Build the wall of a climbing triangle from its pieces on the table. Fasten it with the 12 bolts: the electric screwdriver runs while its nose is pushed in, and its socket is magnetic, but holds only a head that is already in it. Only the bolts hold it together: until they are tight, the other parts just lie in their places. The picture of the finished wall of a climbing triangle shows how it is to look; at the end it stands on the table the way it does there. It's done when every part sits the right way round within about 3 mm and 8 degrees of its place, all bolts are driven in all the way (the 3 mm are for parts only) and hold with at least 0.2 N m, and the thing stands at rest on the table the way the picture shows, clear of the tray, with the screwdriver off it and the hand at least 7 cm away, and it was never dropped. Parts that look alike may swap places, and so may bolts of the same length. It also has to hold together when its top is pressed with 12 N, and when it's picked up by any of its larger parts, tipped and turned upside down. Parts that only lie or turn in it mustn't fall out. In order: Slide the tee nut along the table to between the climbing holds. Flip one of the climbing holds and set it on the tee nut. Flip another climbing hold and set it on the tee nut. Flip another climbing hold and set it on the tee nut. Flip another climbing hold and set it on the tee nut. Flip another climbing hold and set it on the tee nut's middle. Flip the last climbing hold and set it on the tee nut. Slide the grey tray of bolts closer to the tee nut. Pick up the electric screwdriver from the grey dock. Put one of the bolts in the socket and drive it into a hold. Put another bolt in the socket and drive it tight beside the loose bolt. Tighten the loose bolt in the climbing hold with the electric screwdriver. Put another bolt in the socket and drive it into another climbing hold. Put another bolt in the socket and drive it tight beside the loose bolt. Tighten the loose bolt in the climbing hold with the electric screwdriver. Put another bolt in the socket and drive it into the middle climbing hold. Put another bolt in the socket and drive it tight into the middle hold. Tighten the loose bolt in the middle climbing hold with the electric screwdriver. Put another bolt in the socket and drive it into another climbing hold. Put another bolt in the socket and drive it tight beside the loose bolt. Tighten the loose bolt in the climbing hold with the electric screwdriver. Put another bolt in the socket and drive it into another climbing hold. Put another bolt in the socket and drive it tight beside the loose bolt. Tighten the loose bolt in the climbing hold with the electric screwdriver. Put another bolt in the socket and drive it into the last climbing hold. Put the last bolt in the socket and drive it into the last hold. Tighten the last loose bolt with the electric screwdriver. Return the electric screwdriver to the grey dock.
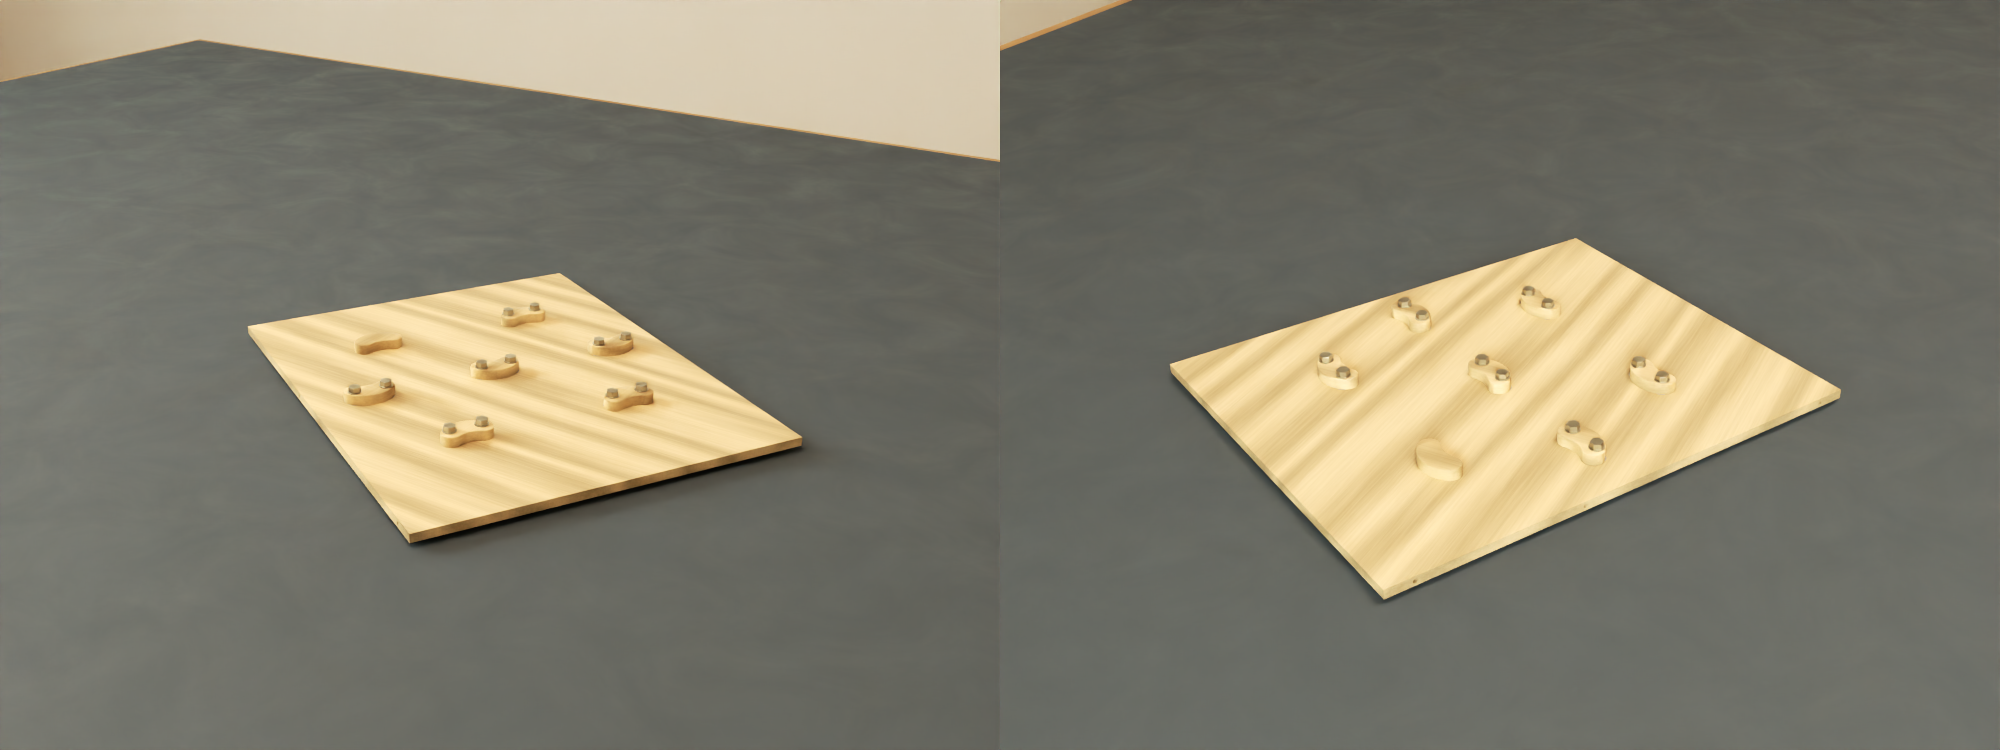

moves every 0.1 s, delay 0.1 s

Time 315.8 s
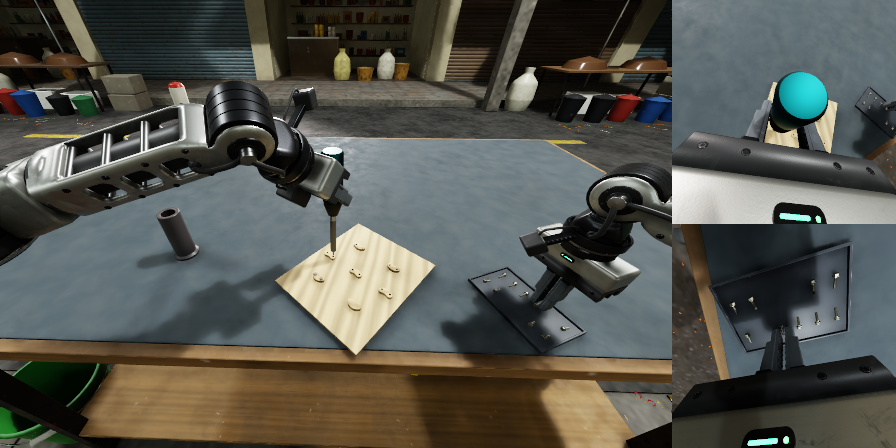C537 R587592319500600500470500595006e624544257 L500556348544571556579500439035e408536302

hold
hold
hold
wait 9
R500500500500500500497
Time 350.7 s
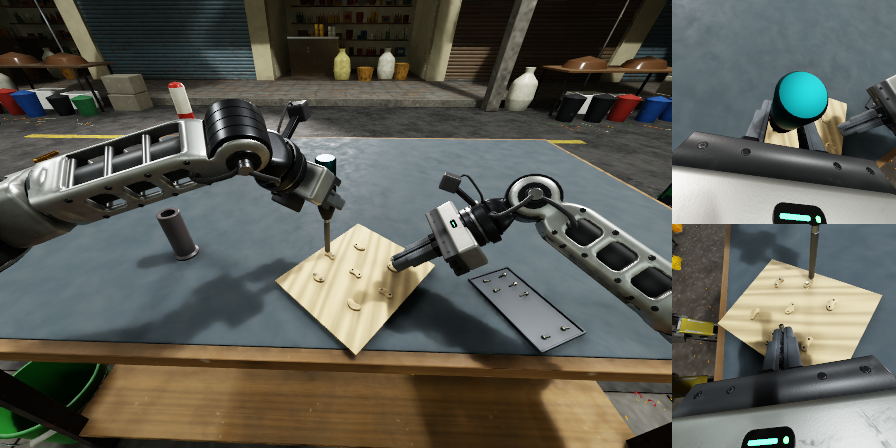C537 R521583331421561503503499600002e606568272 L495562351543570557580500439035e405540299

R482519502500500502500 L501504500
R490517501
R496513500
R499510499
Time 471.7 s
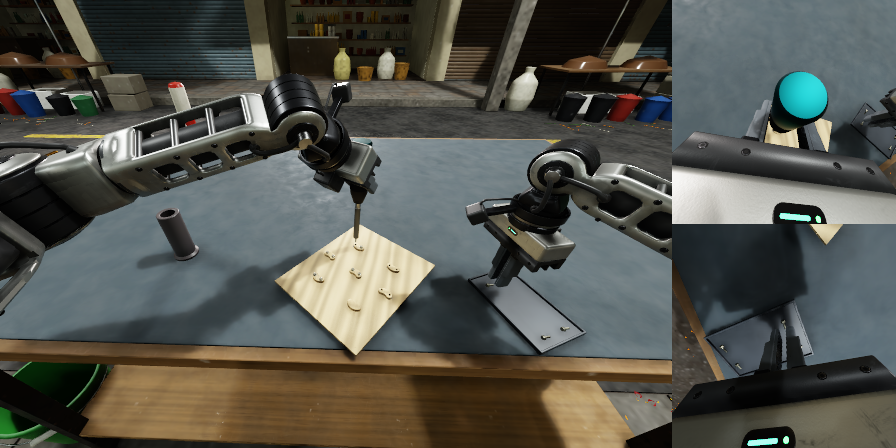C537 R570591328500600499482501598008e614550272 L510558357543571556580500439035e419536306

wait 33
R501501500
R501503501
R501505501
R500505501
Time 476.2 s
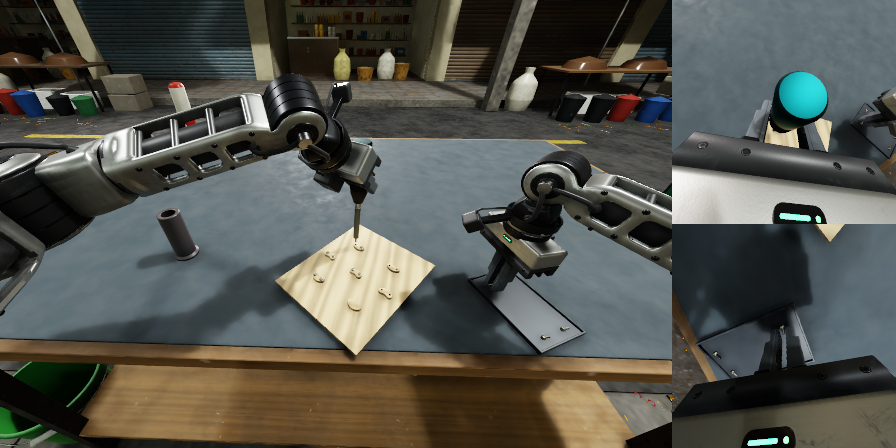C537 R571595329500600500482500598008e613551272 L510558357543571556580500439035e419536306

hold
hold
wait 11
R500500500500500500497
L500501499
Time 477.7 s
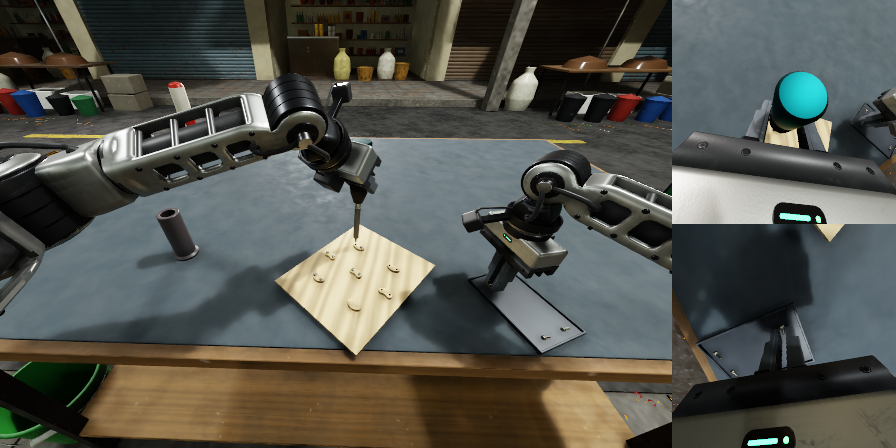C537 R570595329500600499482501598008e613551272 L510558357543571556580500439035e419536306

L500503499
L500504500
L500504500
L500503500
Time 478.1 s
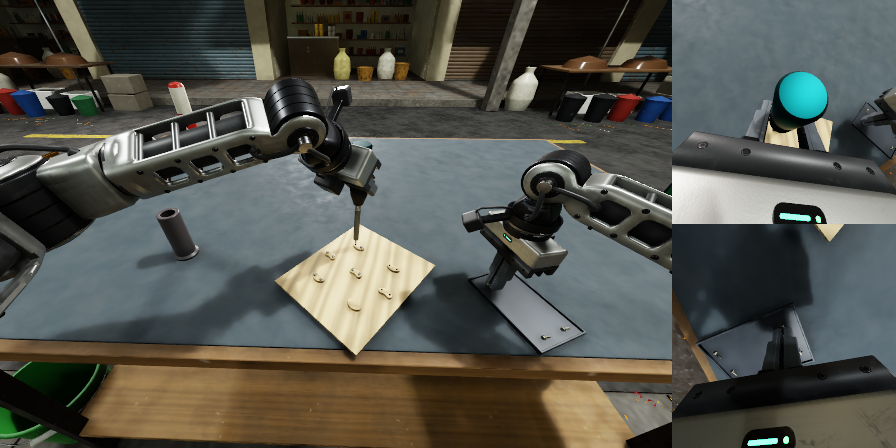C537 R570594329500600499482501598002e613551272 L510559357543571556579500439035e419536305

hold
hold
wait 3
L499500499
L499501499
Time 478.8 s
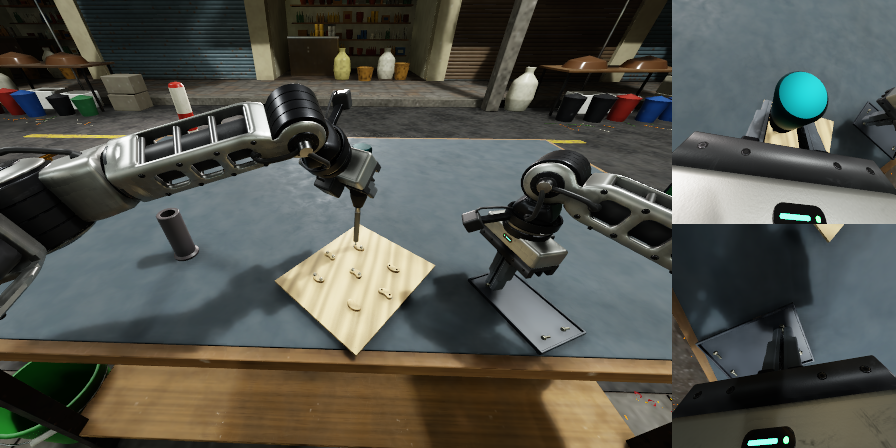C537 R570594329500600499482501598002e613551272 L510560357543571556580500439035e419537305

L499503499
L500504499
hold
hold
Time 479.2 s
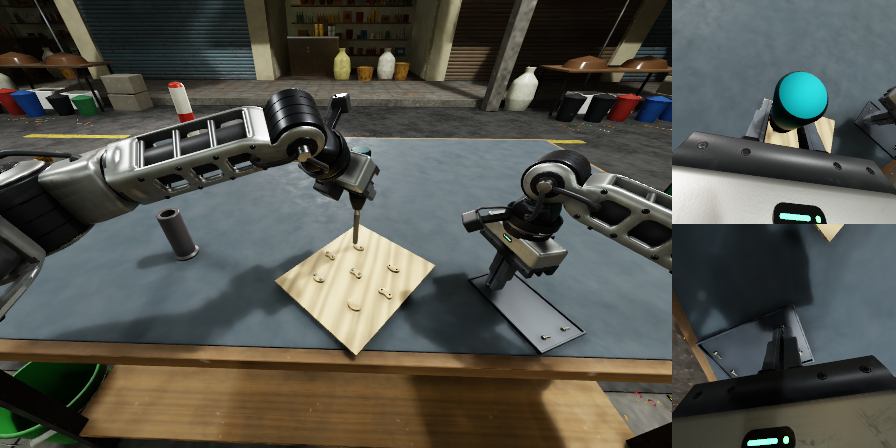C537 R570594329500600499482501598002e613551272 L510561357543570556580500439035e419537305

hold
hold
hold
hold
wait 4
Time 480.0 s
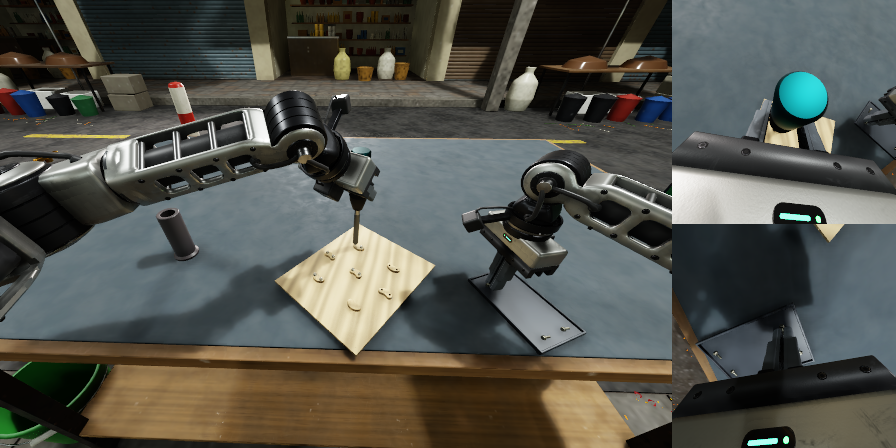C537 R570595329500600499482501598002e613551272 L510562357543570557580500439035e419538305

hold
hold
hold
hold
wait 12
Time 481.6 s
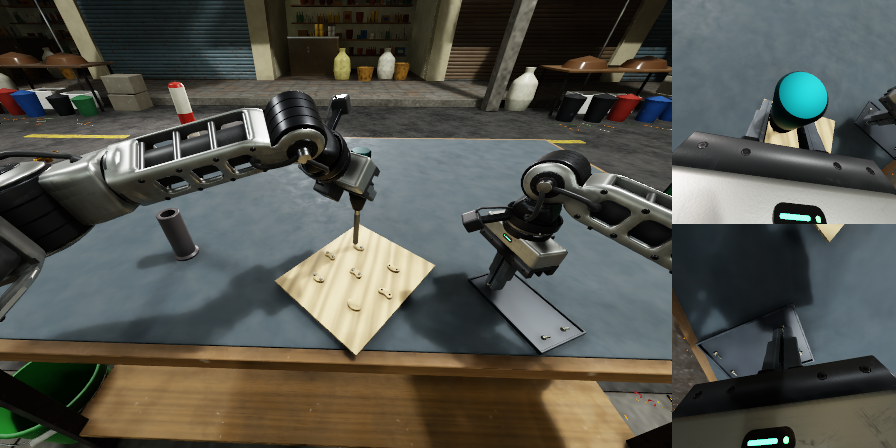C537 R570595329500600499482501598002e613551272 L510562357543570557580500439035e419538305

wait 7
R500497500 L500502500
R500494500 L500504500
R495488500500500502500 L500505500
R487484501500501506500 L500506500
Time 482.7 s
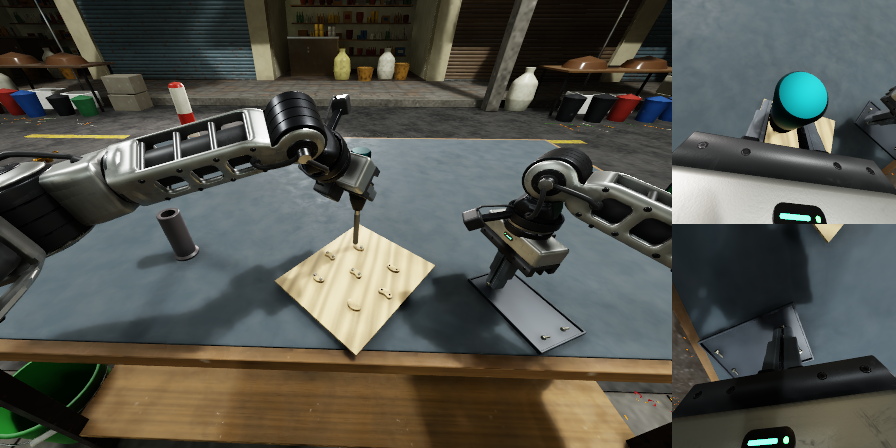C537 R571593329500600499482501598002e613551273 L510562357543570557579500439035e419538305

R471486502501503516500
R456491504501506525500 L500505500
R447494504499507530500 L500505500
R444492505498507531500
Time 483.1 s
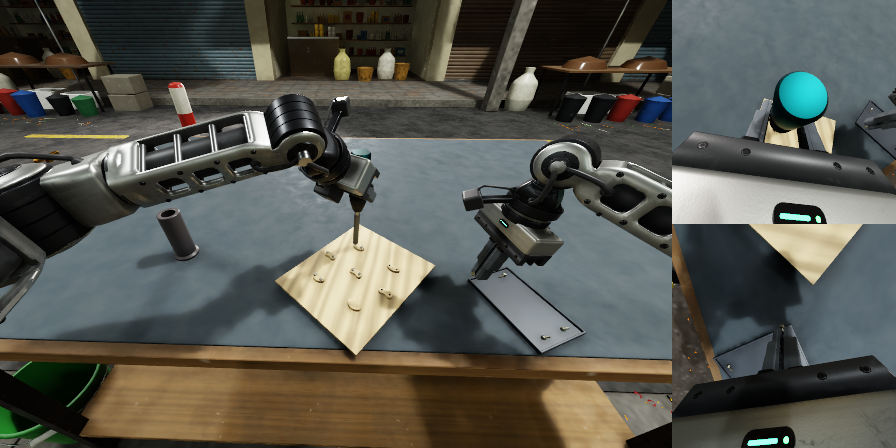C537 R559588330479598501487496599002e613552273 L510562357543570557580500439035e419538305

R444491504498506531500
R445490503498506531500
R447492503498506530500
R451497504497505527500 L500505500
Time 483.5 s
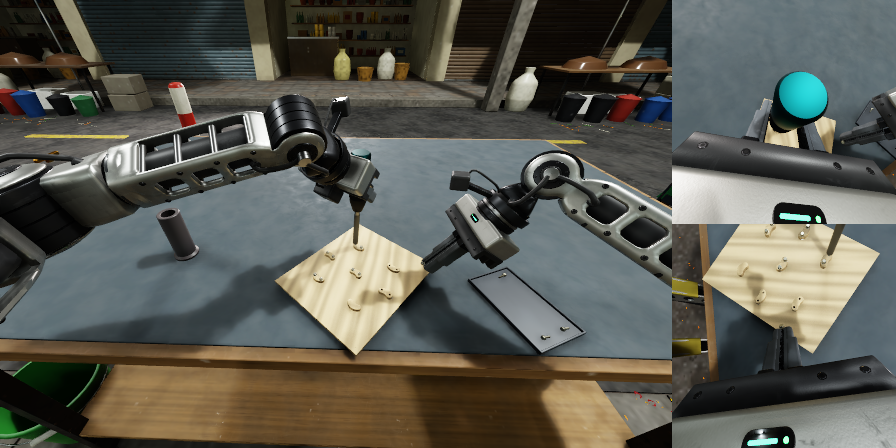C537 R535584331438579502498496600002e609560273 L510562357543570557580500439035e418538305

R460506503498503519500
R471514502499501510500
R482518501 L500505500
R489517500
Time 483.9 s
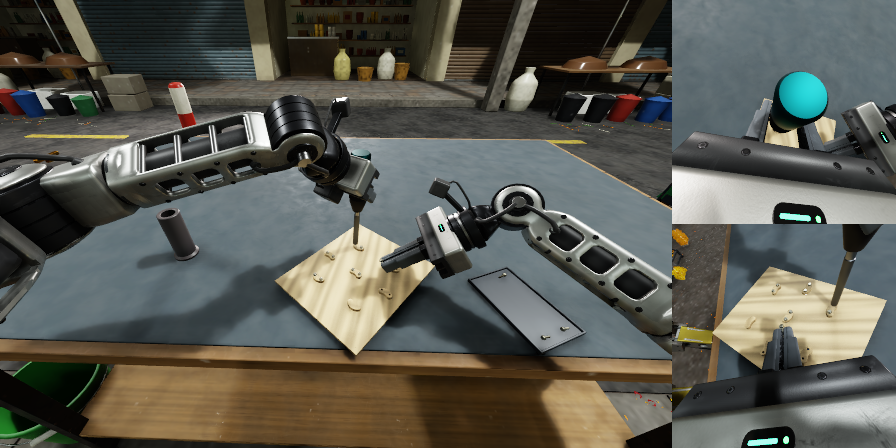C537 R518586332419558503504500600002e604570273 L510562357543570557580500439035e418538305

R495513500
R498510500 L500505500
R500507500
R500505500
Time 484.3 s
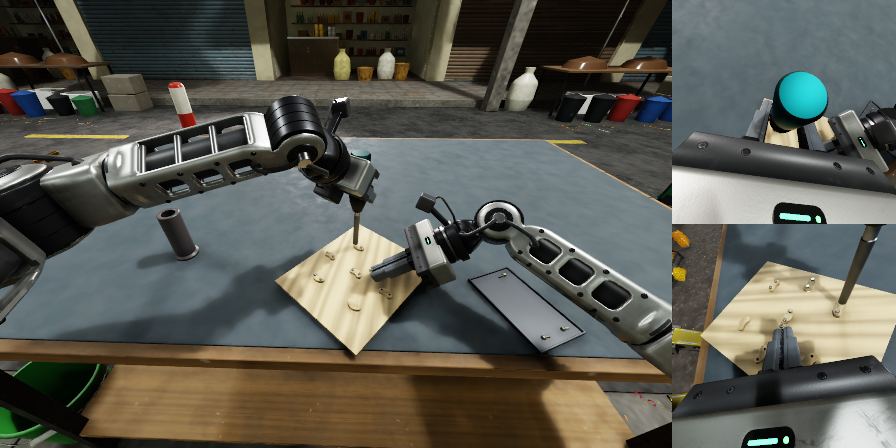C537 R515591332418558503503500600002e602572273 L510563357543570557580500439035e418538305

hold
hold
hold
L500505500
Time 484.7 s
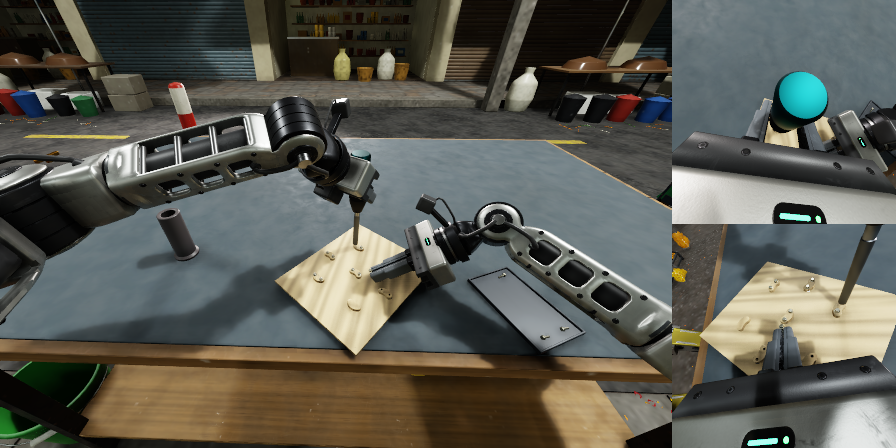C537 R515592332418557503504500600002e602573273 L510563357543570557580500439035e418538305

hold
L500506501
hold
hold
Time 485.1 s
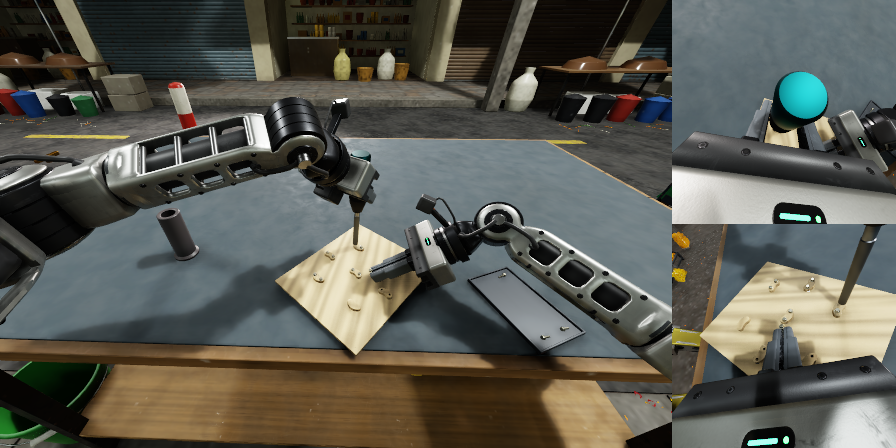C537 R515591332418557503504500600002e602573273 L510563357543570557580500439035e418538305

hold
L500505500
hold
hold
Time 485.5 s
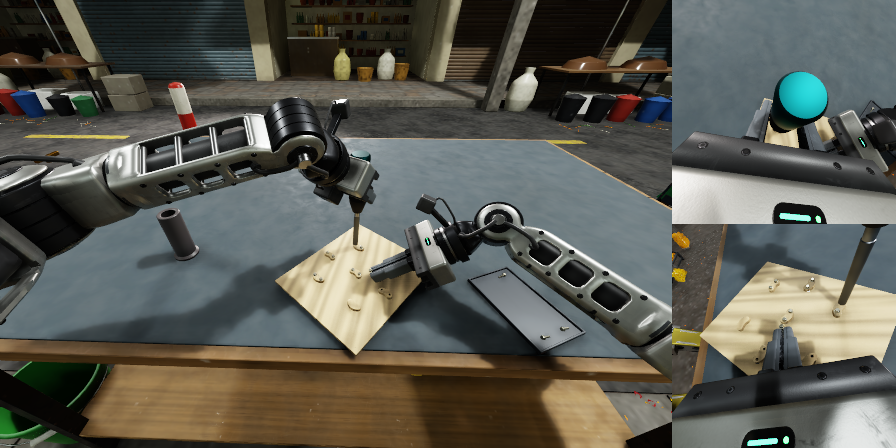C537 R515591332418557503504500600002e602573273 L510563357543570557580500439035e418539305

hold
hold
L500506500
hold
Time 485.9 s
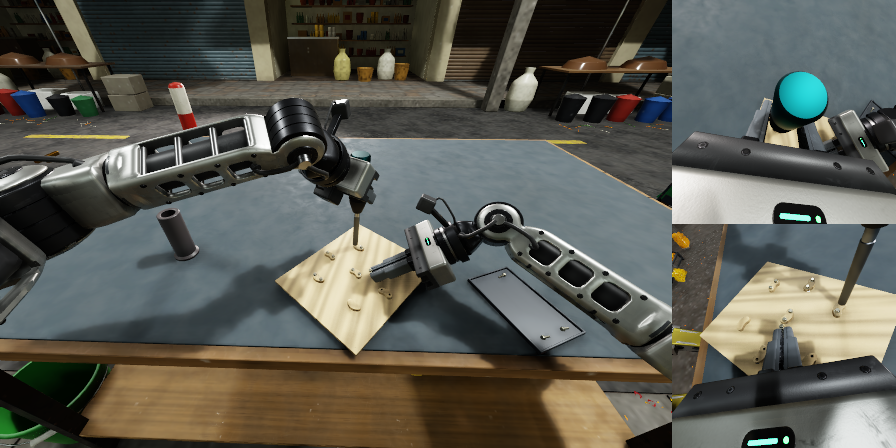C537 R515591332418557503504500600002e602573273 L510563357543570557580500439035e418539305

hold
hold
hold
hold
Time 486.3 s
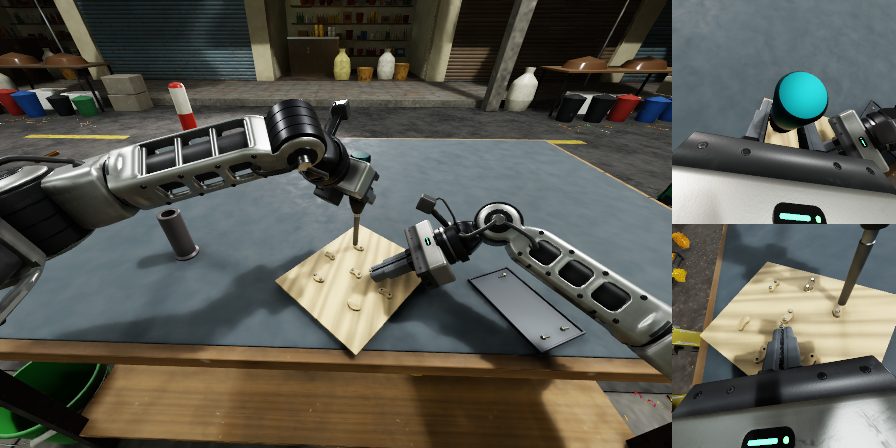C537 R515591332418557503504500600002e602573273 L510563357543570557580500439035e418539305

hold
hold
L501505500
hold
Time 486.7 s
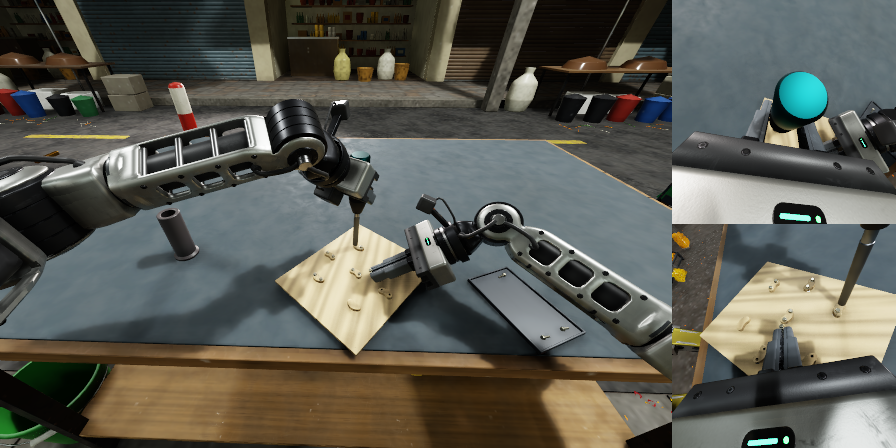C537 R515591332418557503504500600002e602573273 L510563357543570557580500440035e418539305

hold
hold
L501506500
hold
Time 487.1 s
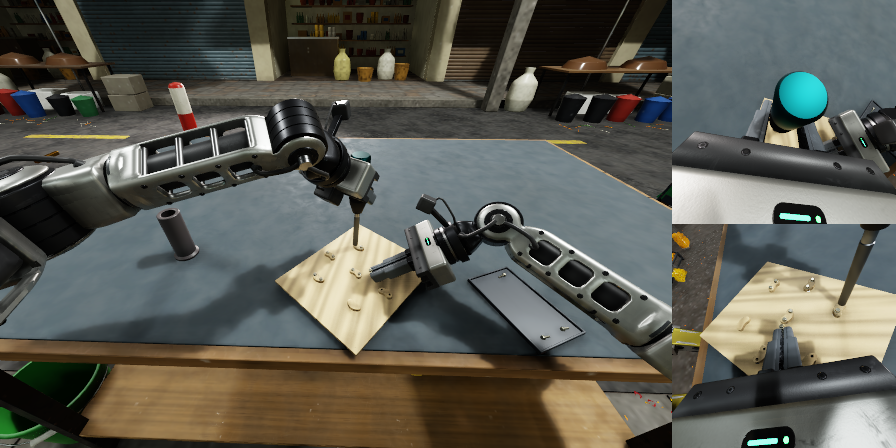C537 R515591332418557503504500600002e602573273 L510563357543570557580500440035e418539305

hold
hold
hold
L500504500
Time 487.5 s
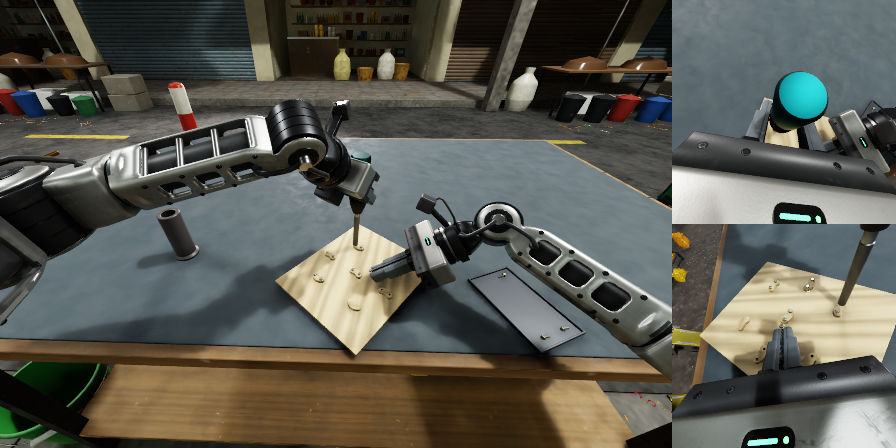C537 R515591332418557503504500600002e602573273 L510563357543570557580500440035e419539305

L500499500
L500493500
L503491497
L506489494
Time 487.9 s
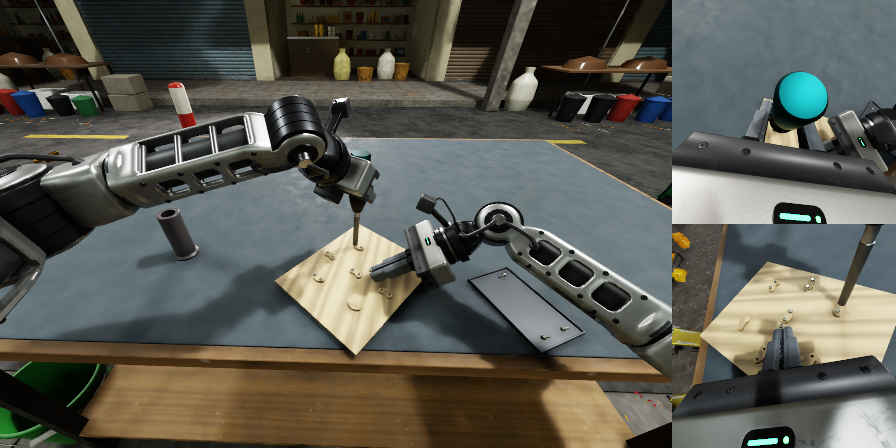C537 R515591332418557503504500600002e602573273 L510563357543570557580500439035e418538305

L508493493
L507500495
L504504497
L502505499
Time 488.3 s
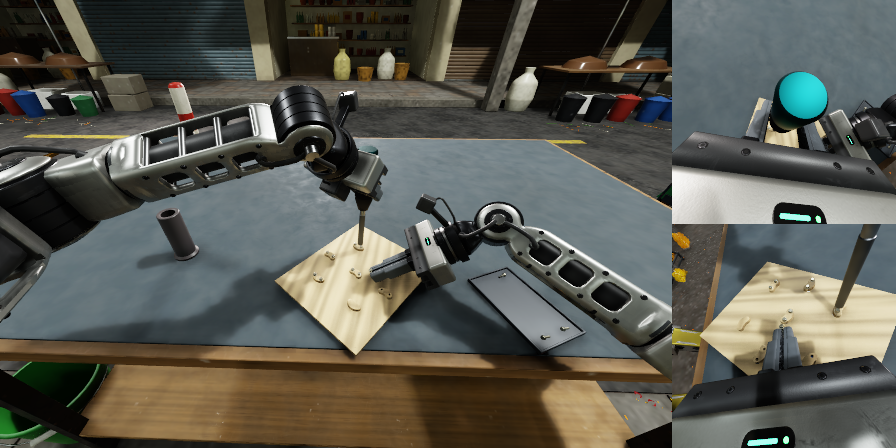C537 R515591332418557503504500600002e602573273 L513560354543571556580500439035e421537306

L500505500
L500505500
L500507500
L500508500
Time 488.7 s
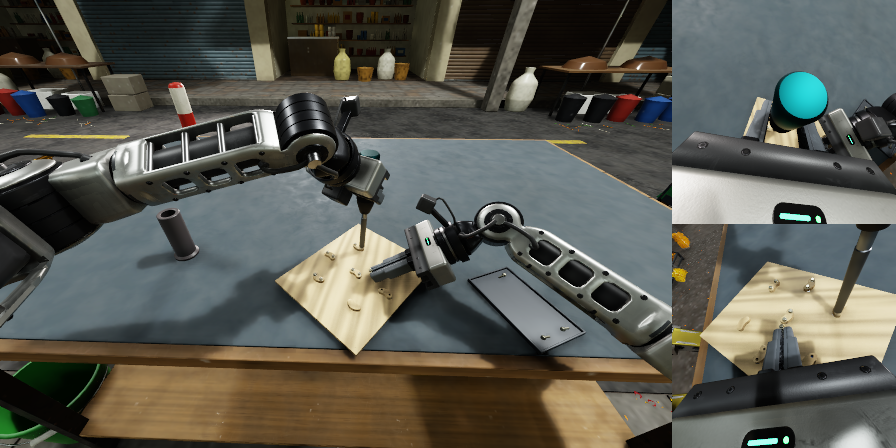C537 R515591332418557503504500600002e602573273 L513562354543570557579500439035e421537306

L500508500
hold
hold
L499506502
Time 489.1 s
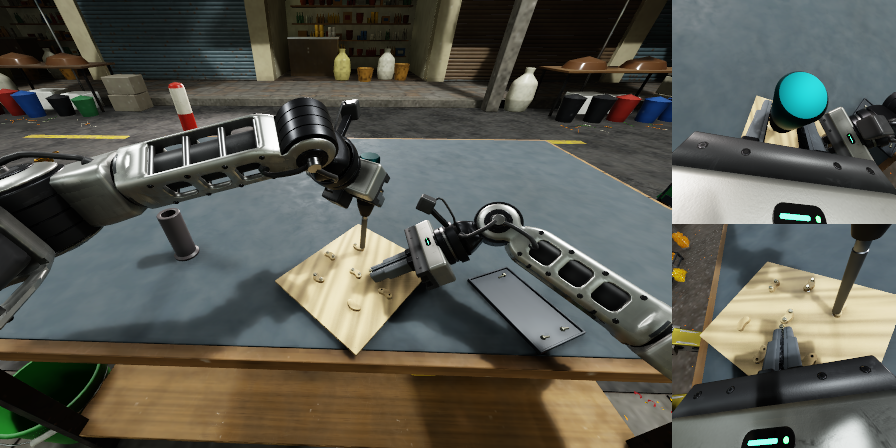C537 R515592332418557503504500600002e602573273 L513563354543570556579500439035e421538306

hold
L499506502
hold
hold
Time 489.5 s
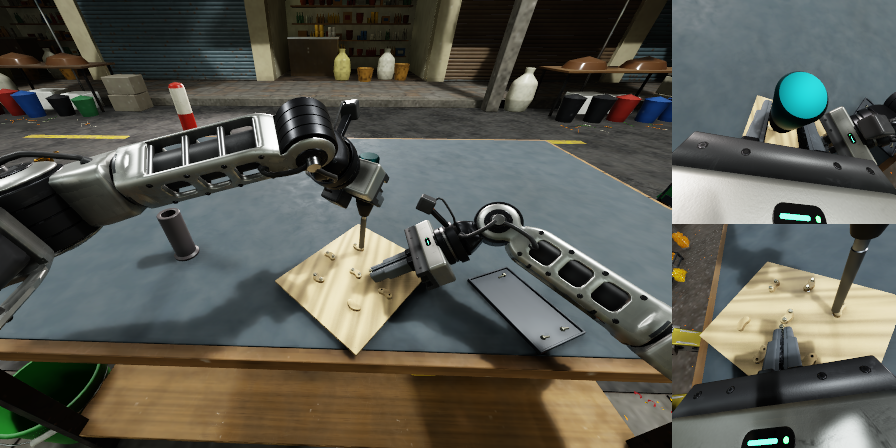C537 R515591332418557503504500600002e602573273 L513562354543570556579500439035e420538306

hold
hold
hold
hold
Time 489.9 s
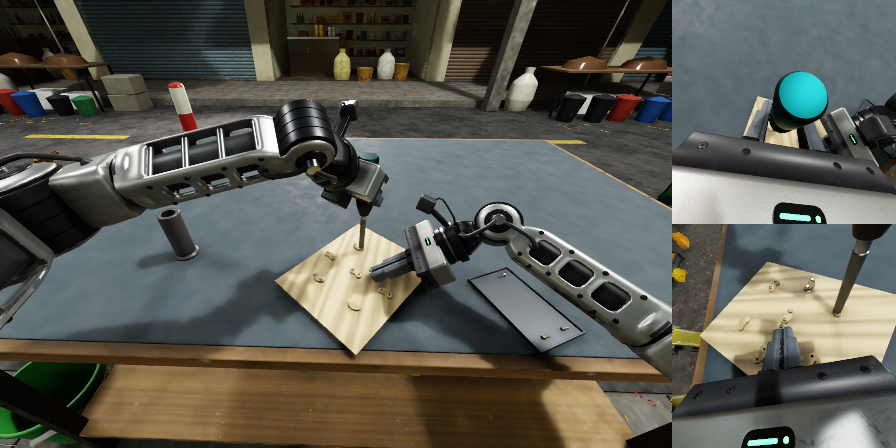C537 R515591332418557503504500600002e602573273 L513563354543570557579500439035e420538306

hold
hold
L500506500
hold
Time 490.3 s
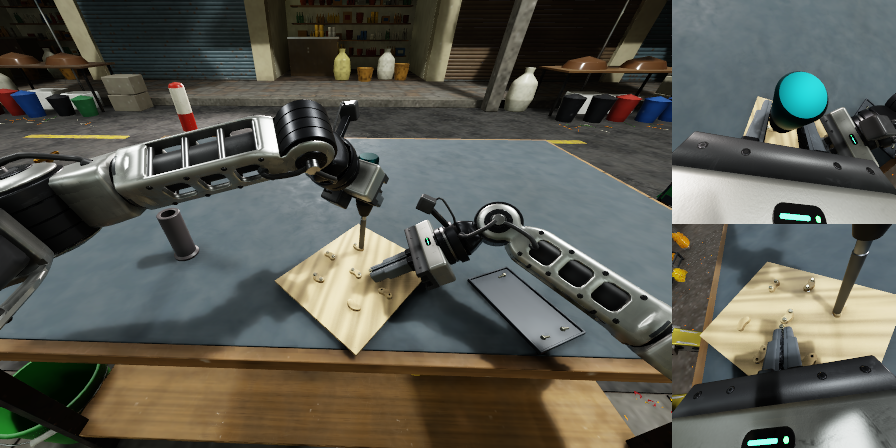C537 R515591332418557503504500600002e602573273 L513563354543570557580500439035e420538306

hold
hold
hold
L500506501
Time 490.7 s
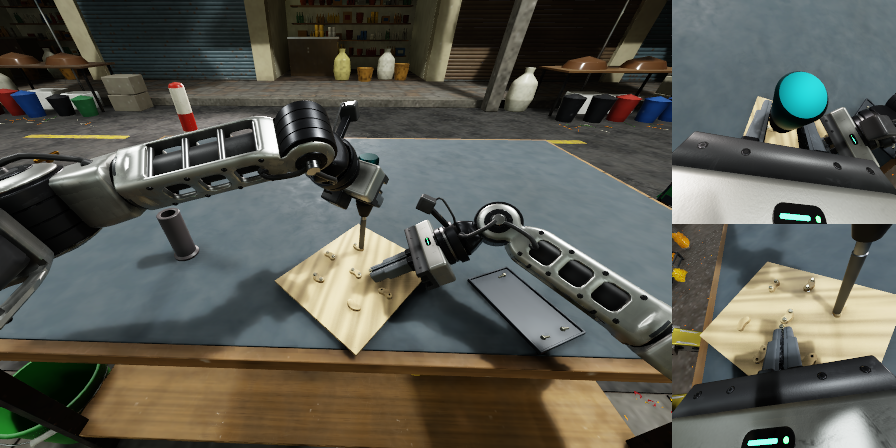C537 R515591332418557503504500600002e602573273 L513563354543570557580500439035e420538306

hold
hold
L500505500
hold
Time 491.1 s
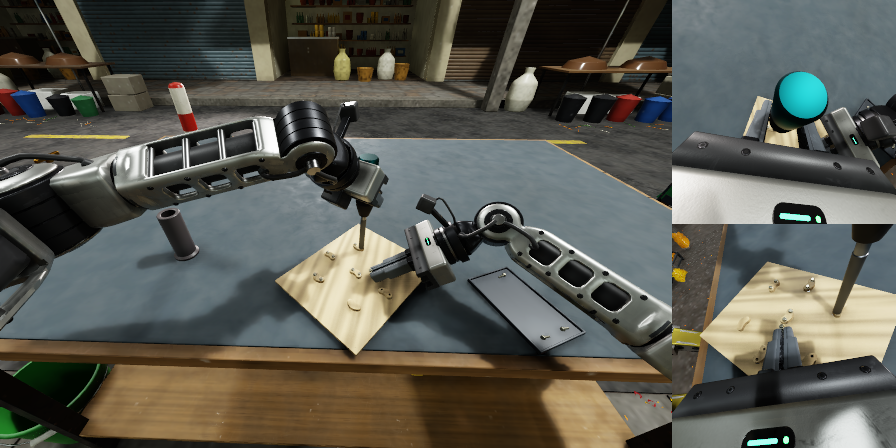C537 R515591332418557503504500600002e602573273 L513563354543570557579500439035e420538306

hold
L500506500
hold
hold
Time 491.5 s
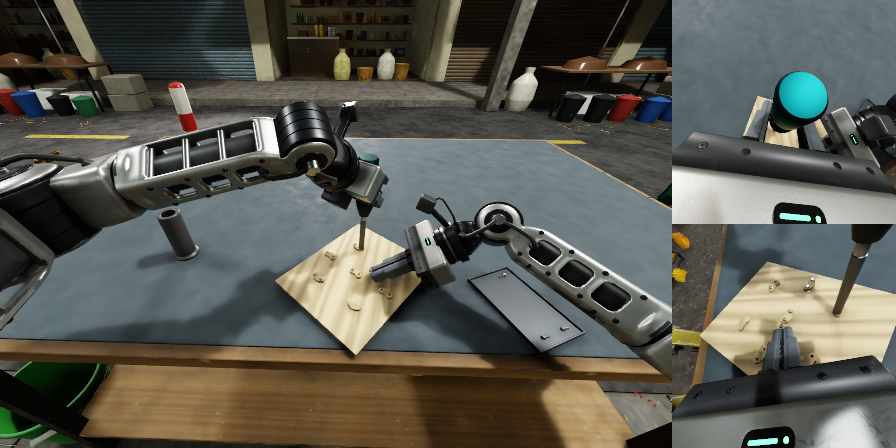C537 R515591332418557503504500600002e602573273 L513563354543570557580500439035e420538306

hold
hold
hold
hold
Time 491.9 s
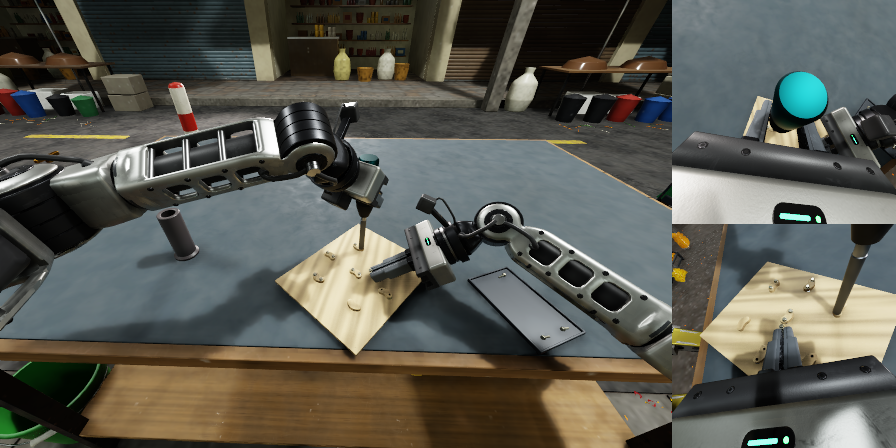C537 R515591332418557503504500600002e602573273 L513563354543570557580500440035e420538306

hold
hold
hold
hold
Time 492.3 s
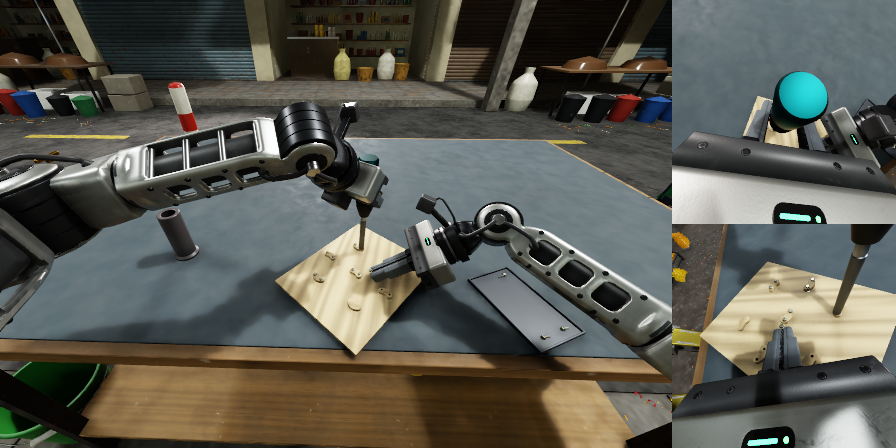C537 R515591332418557503504500600002e602573273 L513563354543570557580500439035e420538306

hold
hold
hold
hold
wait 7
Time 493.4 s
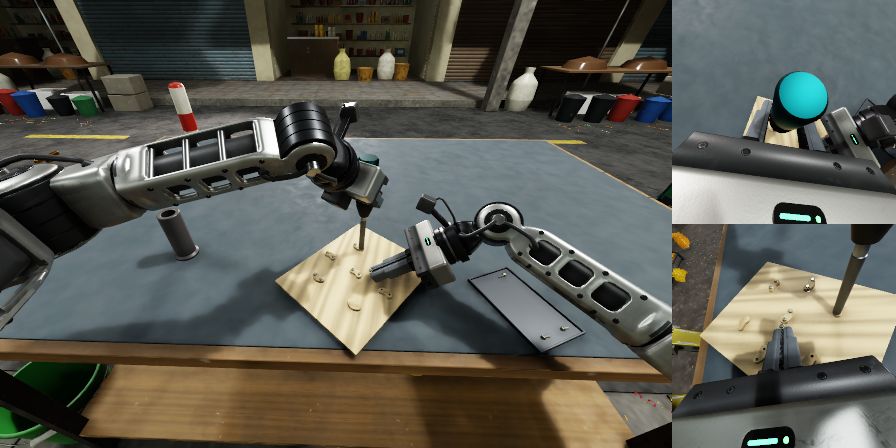C537 R515591332418557503504500600002e602573273 L513563354543570557580500439035e420538306

hold
hold
hold
hold
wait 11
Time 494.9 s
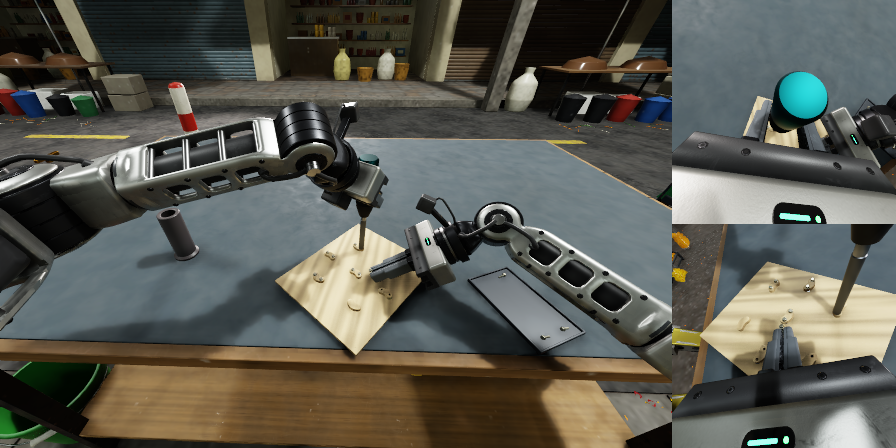C537 R515591332418557503504500600002e602573273 L513563354543570557580500439035e420538306

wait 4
L500503500
L500500500
L500496500
R500504500 L500490500
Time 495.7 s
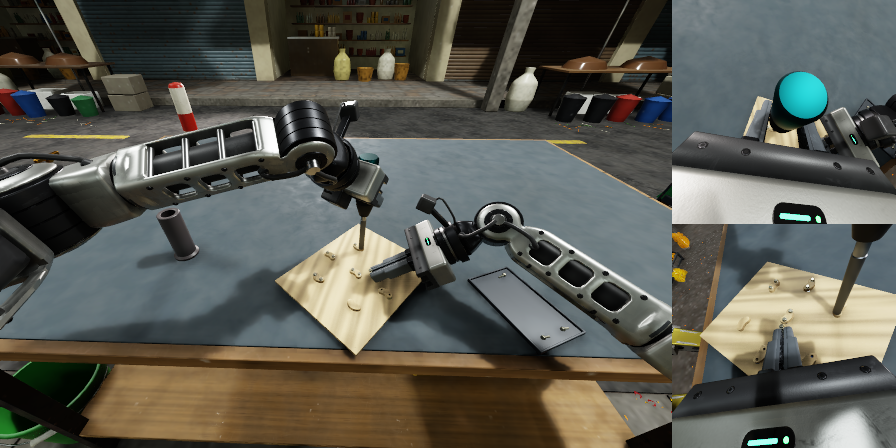C537 R515591332418557503504500600002e602573273 L513563354543570557580500439035e420538306

R500502500 L500481500
R500498500500500500500 L504469496
R501491500500500502500 L510463492
R506481501501500508500 L514457487
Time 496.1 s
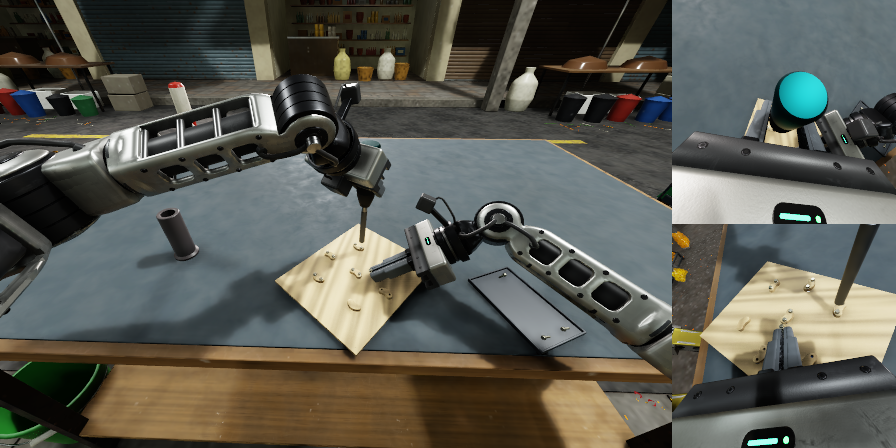C537 R515591332418557503503500600002e602572273 L514556353543571556579500439035e422534306

R511474503501500515500 L514455483
R515471504501500520500 L515456481
R516469504501500522500 L517458480
R516470503501500522500 L520469478
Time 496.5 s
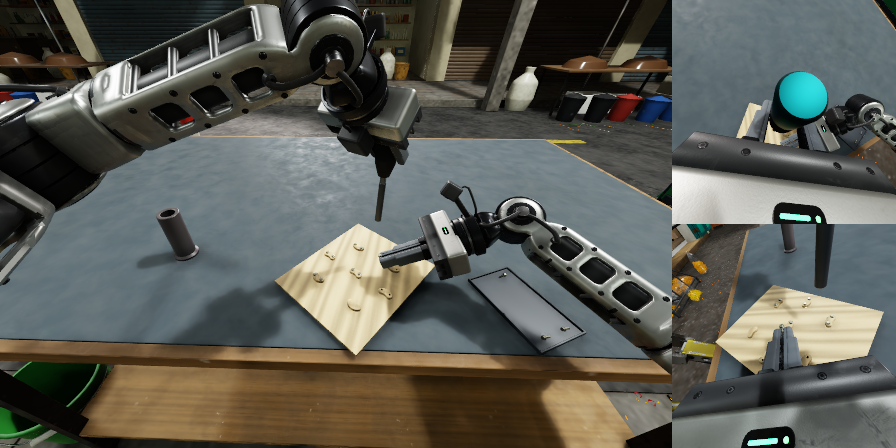C537 R518581333408540503503500600002e604574270 L520537347543571556580500439035e429523307

R514473502501500520500 L522485477
R512479501501500516500 L518499482
R508486502500500511500 L510504491
R504492502500500507500 L502505498
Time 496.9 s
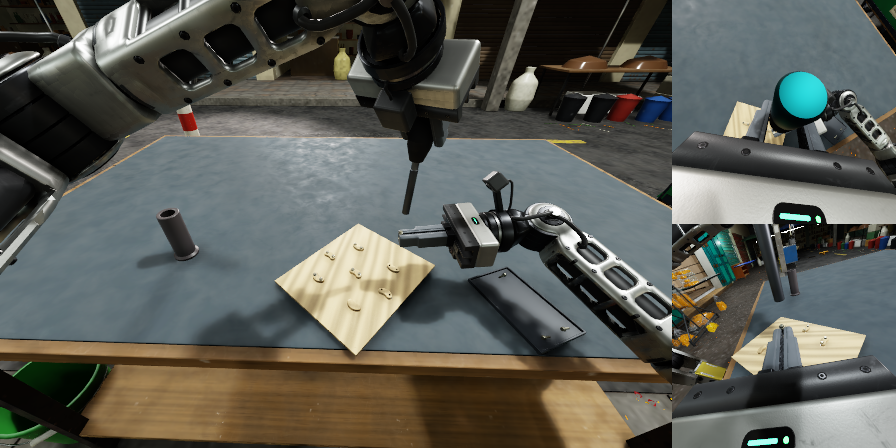C537 R525570334401512504504500600002e603578265 L528530338543571556580500439035e437516307

hold
hold
hold
hold
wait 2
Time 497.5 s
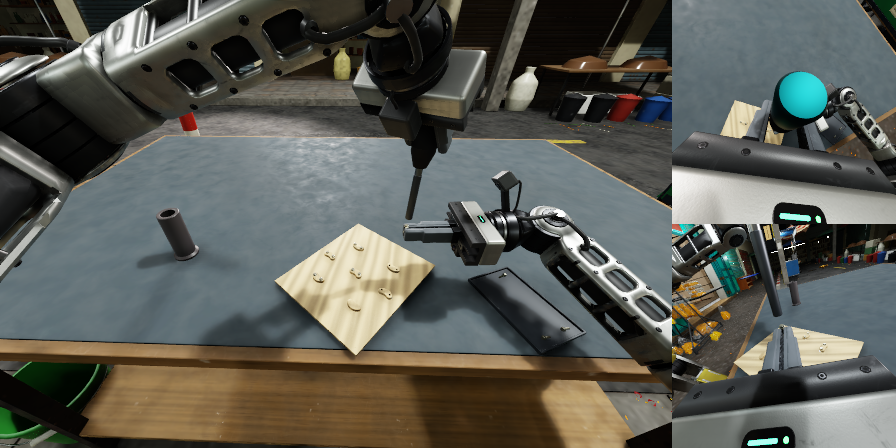C537 R526568334400506504504500600002e602579265 L529531337543571556580500439035e437517307

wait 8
L500501499
L500503499
L499506500
L499507501
L500507500
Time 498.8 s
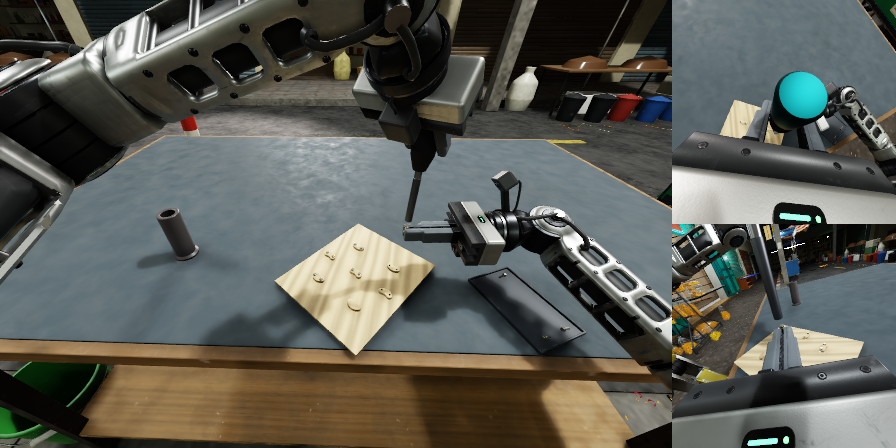C537 R526568334400506504504500600002e602579265 L529532337543571556580500439035e437517307

L500507500
L500507500
L500507499
L500507499
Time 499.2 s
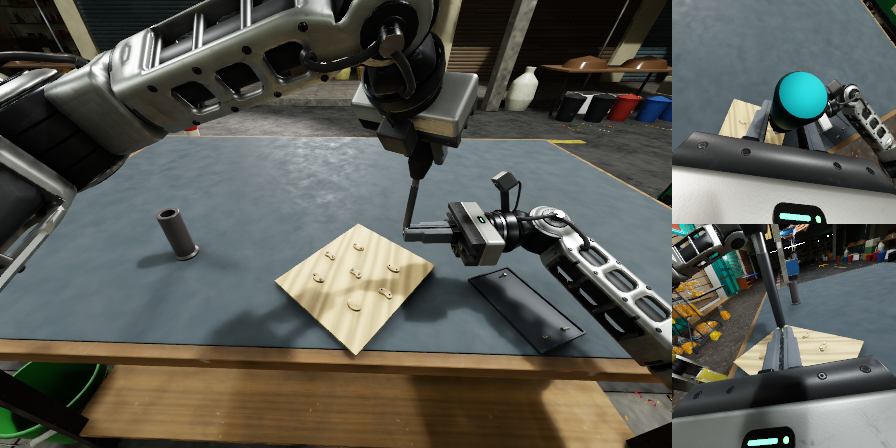C537 R526568334400507504504500600002e602579265 L529535338543571556579500439035e436519308

L500506500
hold
hold
hold
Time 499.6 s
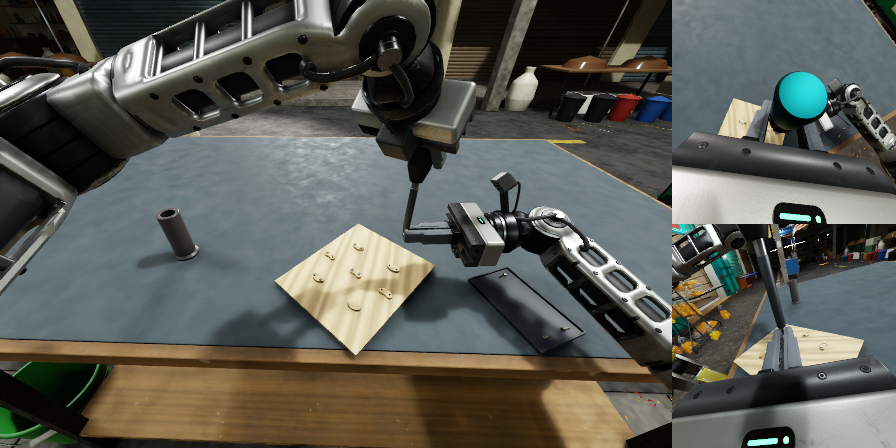C537 R526568334400507504504500600003e603579265 L529537337543570556579500439035e436520308

hold
hold
L501502500
L501499500
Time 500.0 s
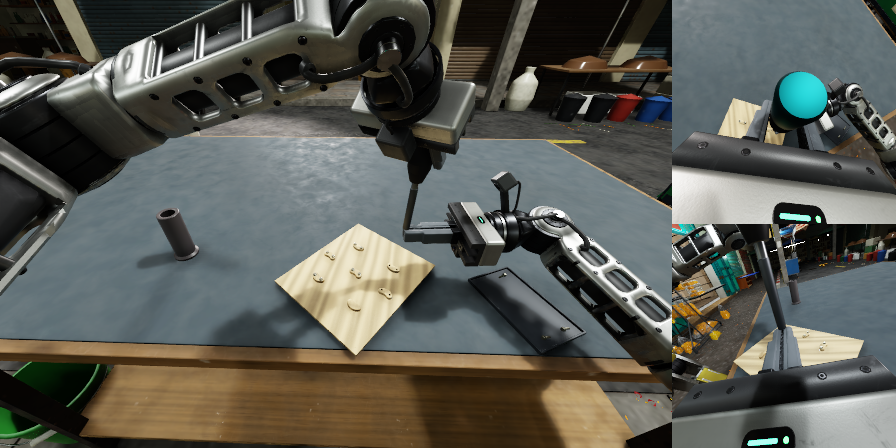C537 R526568334400507504504500600002e603579265 L529537337543570556580500439035e436520308

L500497500
L500497499
hold
hold
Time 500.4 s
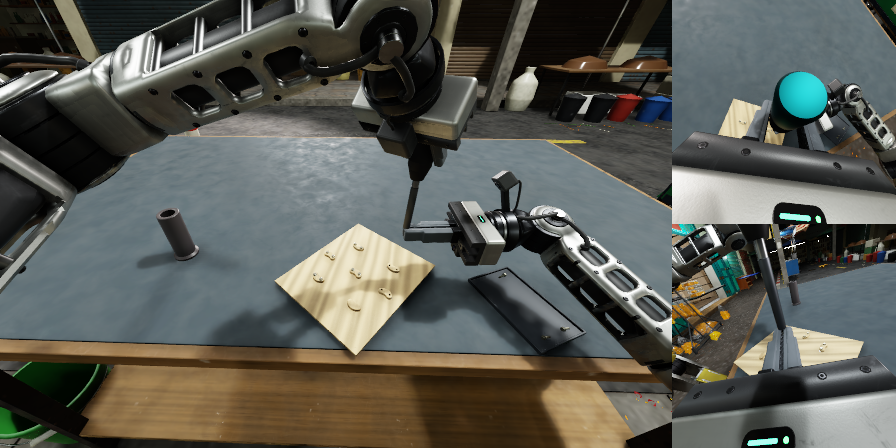C537 R526568334400506504504500600002e603579265 L529536337543570556580500439035e436519308

hold
hold
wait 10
R500500500500500500510
hold
